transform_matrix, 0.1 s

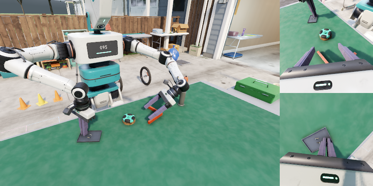R 404 -263 18, -8 -8 -99, -92 -37 10, 6. L 494 105 55, -32 -70 -64, -91 42 0, 103. Base. Camera 1038 -371 583, -70 53 -48, 59 81 2
right matrix: 0.372 -0.925 -0.081 0.404 -0.927 -0.366 -0.077 -0.263 0.041 0.104 -0.994 0.018; gripper: 0.006
left matrix: -0.274 -0.906 -0.322 0.494 -0.580 0.423 -0.696 0.105 0.767 -0.004 -0.642 0.055; gripper: 0.103
base: 0.000 0.000 0.000

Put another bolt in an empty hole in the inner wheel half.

right matrix: 0.396 -0.914 -0.091 0.405 -0.918 -0.392 -0.062 -0.261 0.021 0.108 -0.994 0.034
